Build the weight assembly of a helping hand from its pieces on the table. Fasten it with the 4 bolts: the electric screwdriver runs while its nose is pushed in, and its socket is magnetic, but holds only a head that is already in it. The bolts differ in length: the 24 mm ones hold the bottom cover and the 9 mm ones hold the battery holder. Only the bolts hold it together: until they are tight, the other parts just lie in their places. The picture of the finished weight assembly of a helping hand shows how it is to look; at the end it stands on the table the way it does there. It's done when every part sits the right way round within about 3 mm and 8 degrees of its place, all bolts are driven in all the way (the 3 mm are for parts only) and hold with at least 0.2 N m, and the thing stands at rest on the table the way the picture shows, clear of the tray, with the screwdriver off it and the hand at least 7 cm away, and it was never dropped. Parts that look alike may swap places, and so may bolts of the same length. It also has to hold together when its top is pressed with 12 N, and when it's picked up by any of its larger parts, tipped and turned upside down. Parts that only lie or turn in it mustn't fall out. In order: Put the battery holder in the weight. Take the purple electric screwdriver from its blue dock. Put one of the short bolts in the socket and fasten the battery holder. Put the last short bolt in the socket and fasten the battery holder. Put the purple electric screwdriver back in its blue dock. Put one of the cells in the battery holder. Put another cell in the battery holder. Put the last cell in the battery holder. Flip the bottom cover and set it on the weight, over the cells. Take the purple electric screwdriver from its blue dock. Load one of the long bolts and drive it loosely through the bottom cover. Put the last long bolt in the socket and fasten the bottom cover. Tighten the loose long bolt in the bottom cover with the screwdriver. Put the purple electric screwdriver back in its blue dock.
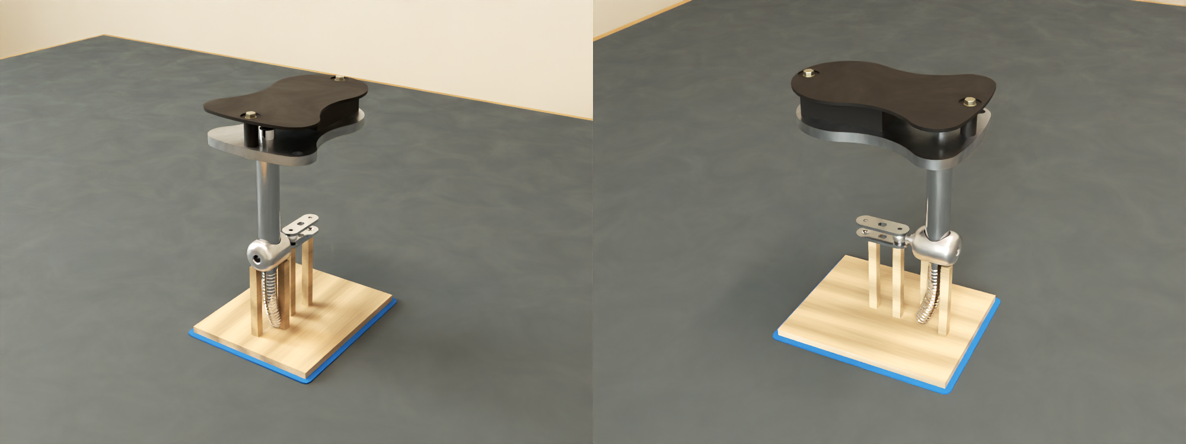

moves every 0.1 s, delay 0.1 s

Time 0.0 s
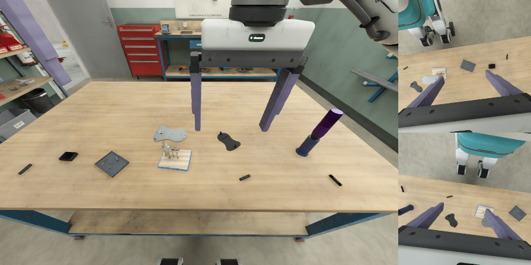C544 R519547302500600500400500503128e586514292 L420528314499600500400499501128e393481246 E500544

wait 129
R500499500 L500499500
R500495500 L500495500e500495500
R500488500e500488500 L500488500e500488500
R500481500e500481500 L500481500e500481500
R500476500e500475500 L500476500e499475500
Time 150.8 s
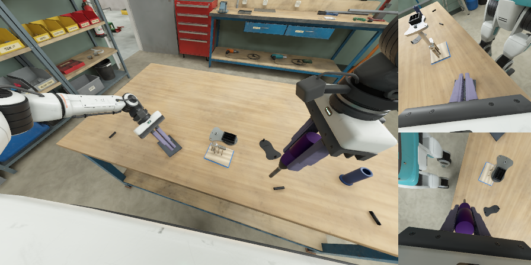C552 R561577288500600500519500598037e627519252 L472635333561570463442508419006e401547300 E510551

L494512506494495499500
L497510503498498500500
L499507501499499501500
L500506500
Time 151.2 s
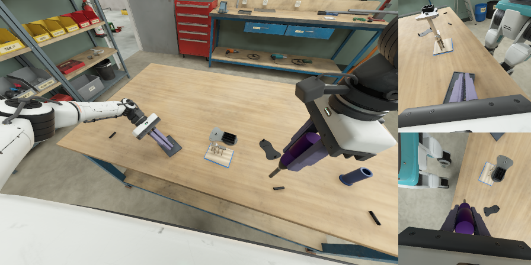C552 R561577288500600500519500598037e627519252 L468640336566564461449500414006e405554301 E510551

hold
L499502500501500500500
hold
hold
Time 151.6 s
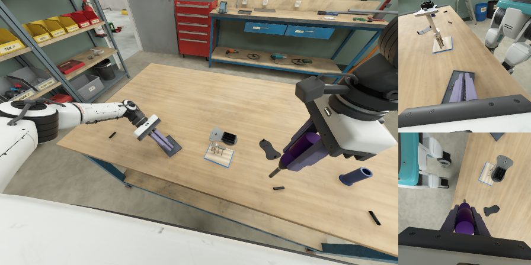C552 R561577288500600500519500598037e627519252 L468642336566564461449499414006e406555302 E510551

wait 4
L500500500500500500507
hold
hold
L500500500
hold
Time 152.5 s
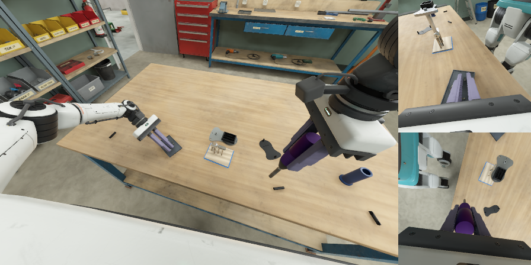C552 R561577288500600500519500598037e627519252 L468642336566564461449499414013e406555301 E510551

hold
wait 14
L500498500
L500496500499499500497
L500494500498497502507
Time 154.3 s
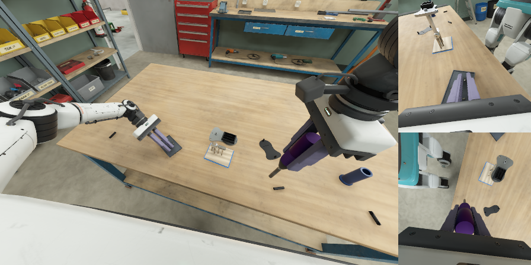C552 R561577288500600500519500598037e627519252 L468641336566564461450499414013e406555301 E510551

L500493500495494505500
L500492500491490509500
L500492501488485512500
L499495501486480515500
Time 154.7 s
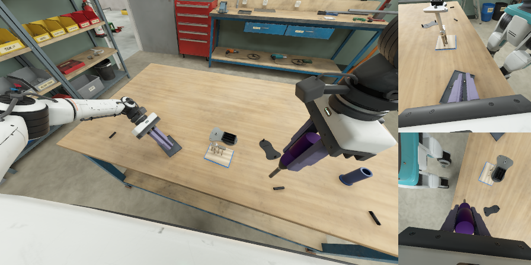C552 R561577288500600500519500598037e627519252 L468638336564567462462486409010e404551301 E510551

L499497502484477517500e499481503
L499497502483475518500
L500497502483474518500
L499498502483474517500e499489501
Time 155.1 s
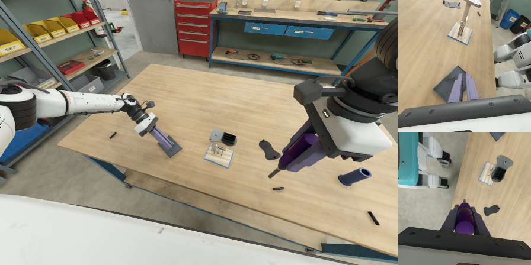C552 R561578288500600500519500598037e627520252 L468638336558575467503458409010e403544302 E510551

L500497502484473516500
L500498502485472517500e498491499
L500497503486471517500e498493499
L500499502487471516500e499494500
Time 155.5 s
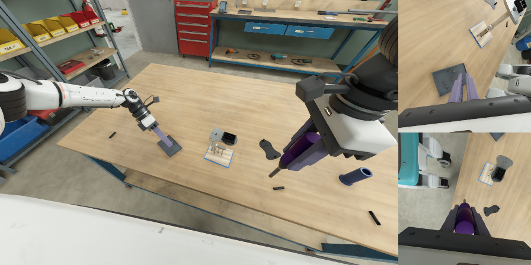C552 R561577288500600500519500598037e627520252 L468636337550582472549446432010e402539303 E510551

L501499503487470515500e500494501
Re500499500 L501499503488469515500e501495501
L500499503489469515500
L501501504490469514500e505493503
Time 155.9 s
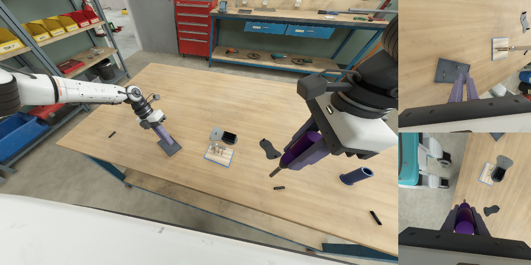C552 R561577288500600500519500598037e626520252 L468635338542588477584453473010e402536302 E510551

L501502503490469514500e504499502
Re500499500 L501501504491468513500
L501502503492467513500e505495503
L501502504494467513500e503500502
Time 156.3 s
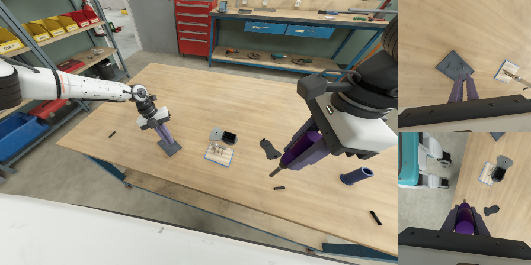C552 R561577288500600500519500598037e626520252 L469635340533593483593471523010e405533304 E510551

L499505503494466512500e503502502
L501503504495466511500
L500503502495466511500e507499503
Re500501500 L500502503497466511500
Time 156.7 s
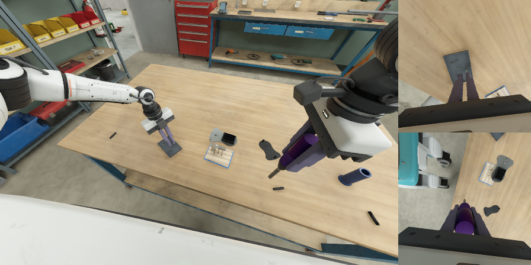C552 R561578288500600500519500598037e627520252 L469638342523597489572490568010e407533305 E510551

L500503503497466510500e508499504
L501502505499465509500e506502503
L500505502499465509500
L502501504500465508500e509500504
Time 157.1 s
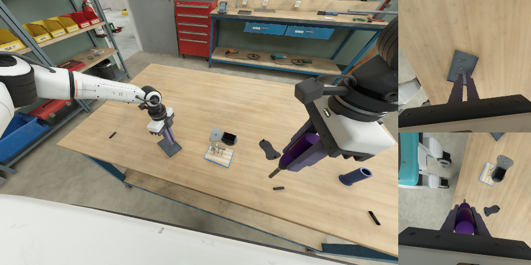C552 R561577288500600500519500598037e627520252 L470639343512599495529501596010e411532307 E510551

L501501503501466508500
L500501503501471507500
L500500503501476505500
L500500502501483503500
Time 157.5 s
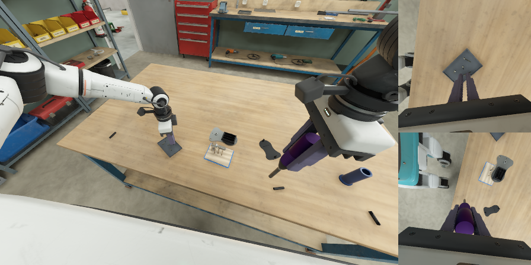C552 R561577288500600500519500598037e627520252 L470639345502600500482500598010e415531309 E510551

L500500500501490502500
L500500499501495501500
hold
hold
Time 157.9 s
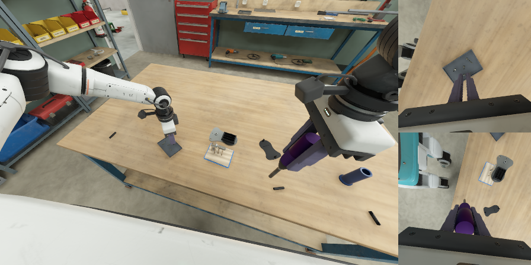C552 R561577288500600500519500598037e627520252 L470639345500600502468498595010e417530309 E510551

hold
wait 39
L500500500500501500500
L500499498500505500500
L501498495500510500500
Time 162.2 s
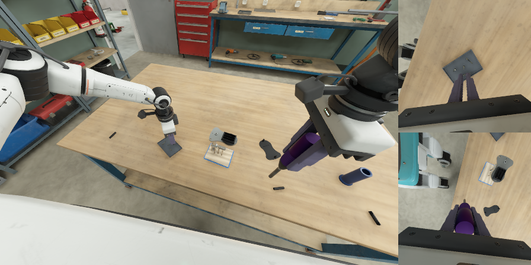C552 R561577288500600500519500598037e627520252 L470639345500600502470498595010e417530309 E510551

L502496492500517500500
L502494488500524500500
L503493485500531500500
L503494484500535501500
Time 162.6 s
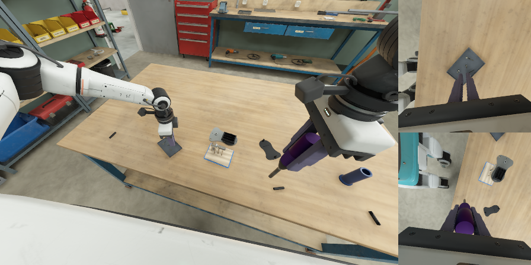C552 R561577288500600500519500598037e627520252 L471637341500600502500498600010e416529309 E510551

L503498484499535501500
L503503486499533500500e494508498
L502506488500529500500
L501507491500523500500
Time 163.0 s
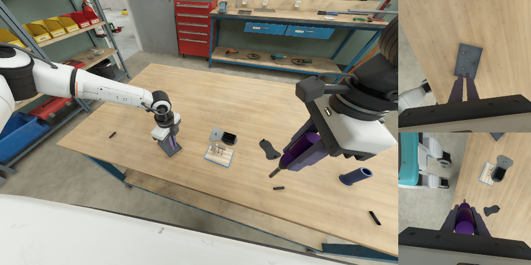C552 R561577288500600500519500598037e627519252 L472637334500600501550499587010e413529308 E510551

L502505495500516500500
L501504497500509500500
hold
L499501499500501500500
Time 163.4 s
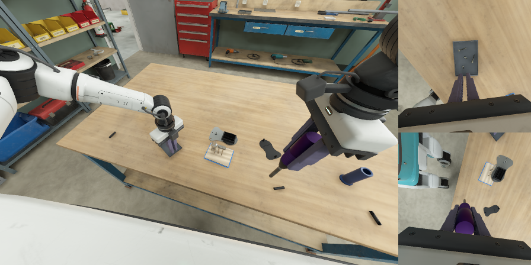C552 R561577288500600500519500598037e626520252 L472638332500600502567499574010e413530308 E510551

hold
L500500500
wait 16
L499501501500499500500
L497503502500498500500
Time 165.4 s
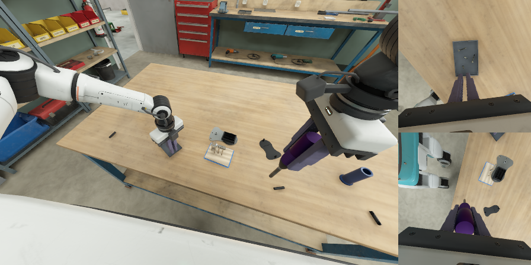C552 R561577288500600500519500598037e627520252 L472639332500600502567499574010e413530308 E510551

L496505504500496500500
L495507505500496500500
L495508504500497499500
L496508503500497500500
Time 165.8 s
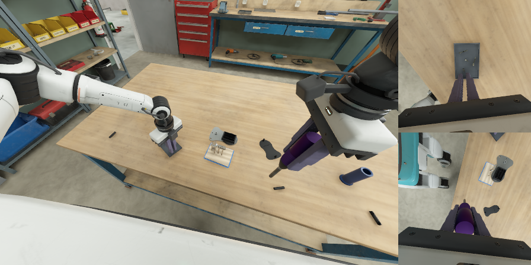C552 R561577288500600500519500598037e627520252 L471641333500600501564499577010e413532308 E510551

L499507501500498500500
L500506500
hold
L500502500
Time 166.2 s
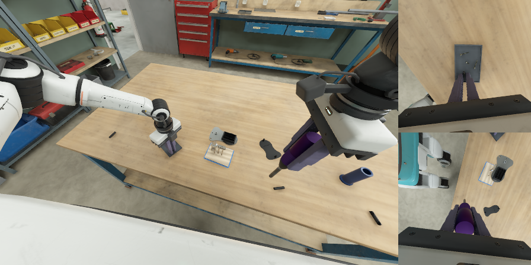C552 R561577288500600500519500598037e626520252 L470644334501600501561499579010e413534308 E510551

hold
hold
hold
L500501500500500500490
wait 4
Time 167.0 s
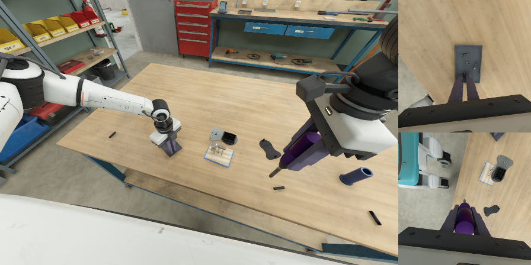C552 R561577288500600500519500598037e626520252 L470644334501600501562499579010e413534308 E510551

hold
hold
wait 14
R498499500
R494500501 L500499500
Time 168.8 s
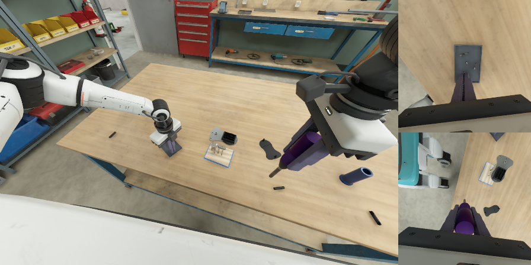C552 R561577288500600500519500598037e626520252 L470644334501600501562498579002e413534308 E510551

R487501503 L501496499500502499500
R477502505 L503492498500505497500
R467503506e479492527 L506489496500509495500
R459505507 L510487493500516491500
